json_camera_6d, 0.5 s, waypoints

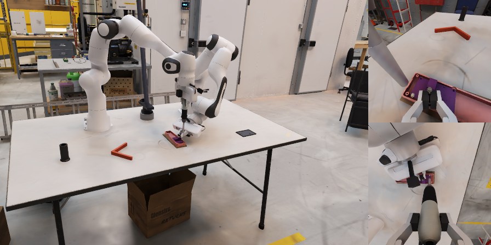R 6 -107 1584, -5 93 37, 47 35 -81, 30. L -21 74 1689, -63 60 -50, -75 -28 60, 2. Camera 746, 5 -93 -37
{"right": {"position": [0.006, -0.107, 1.584], "rotation": [0.881, -0.131, 0.455, 0.471, 0.350, -0.810], "gripper": 0.030}, "left": {"position": [-0.021, 0.074, 1.689], "rotation": [-0.220, -0.749, -0.625, -0.747, -0.283, 0.602], "gripper": 0.002}}

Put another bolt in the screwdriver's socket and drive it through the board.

{"right": {"position": [0.041, -0.173, 1.605], "rotation": [0.880, -0.130, 0.456, 0.471, 0.350, -0.810], "gripper": 0.020}, "left": {"position": [0.024, 0.033, 1.705], "rotation": [-0.145, -0.818, -0.557, -0.743, -0.282, 0.607], "gripper": 0.000}}
